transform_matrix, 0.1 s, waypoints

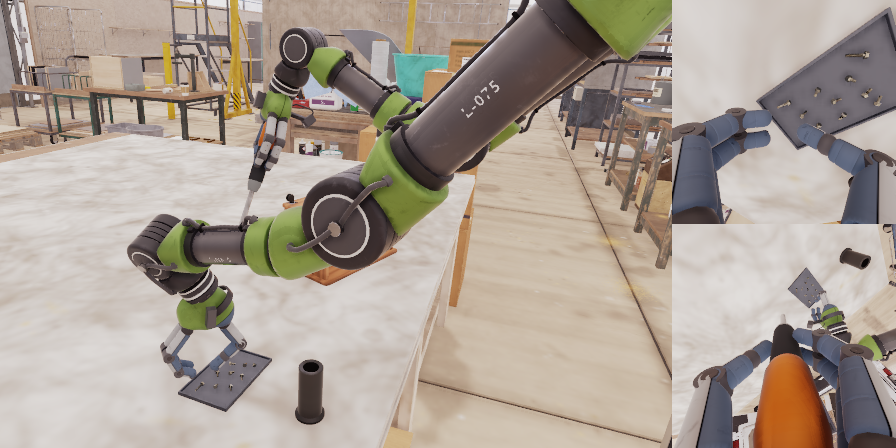R 705 -51 333, -3 46 -89, -82 49 29, 20, tips 0 -19 144, 12 17 145, -12 18 145. L 611 217 39, 1 14 -99, -53 -84 -12, 24, tips 0 21 130, 12 -20 131, -12 -20 131. Base. Camera 85 676 565, 48 -80 -35, -85 -53 4
right matrix: -0.566 -0.824 -0.030 0.705 -0.738 0.490 0.464 -0.051 -0.368 0.285 -0.885 0.333; gripper: 0.020; thumb: 0.000 -0.019 0.144; index: 0.012 0.017 0.145; middle: -0.012 0.018 0.145
left matrix: 0.850 -0.526 0.013 0.611 -0.523 -0.842 0.136 0.217 -0.061 -0.122 -0.991 0.039; gripper: 0.024; thumb: 0.000 0.021 0.130; index: 0.012 -0.020 0.131; middle: -0.012 -0.020 0.131
base: 0.000 0.000 0.000

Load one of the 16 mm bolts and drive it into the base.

right matrix: -0.565 -0.824 -0.037 0.705 -0.744 0.489 0.455 -0.051 -0.357 0.285 -0.890 0.322; gripper: 0.006; thumb: 0.000 -0.002 0.138; index: 0.012 0.005 0.140; middle: -0.012 0.005 0.140
left matrix: 0.843 -0.538 -0.006 0.613 -0.532 -0.835 0.139 0.218 -0.080 -0.114 -0.990 0.025
base: 0.000 0.000 -0.001
